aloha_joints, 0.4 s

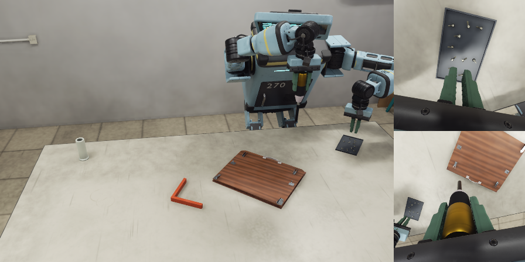R joints 151 14 -89 62 113 -110 54, 554 -93 402, 1 0 -100, -3 -100 0, 35. L joints 116 64 -93 134 -96 86 32, 378 261 79, 0 0 -100, -62 -79 0, 10. Torso joints 355. Base. Camera 1791 -573 995, -85 6 -52, 8 100 -3
[2.032, 1.115, -1.631, 2.331, -1.682, 1.505, 0.554, 0.09, 2.635, 0.239, -1.557, 1.083, 1.967, -1.922, 0.944, 0.32, 0.355, 0.000, 0.000, 0.000]

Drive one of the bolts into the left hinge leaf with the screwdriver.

[2.029, 1.164, -1.643, 2.339, -1.693, 1.495, 0.008, 0.09, 2.631, 0.241, -1.558, 1.088, 1.966, -1.918, 0.947, 0.23, 0.358, 0.000, 0.000, 0.000]
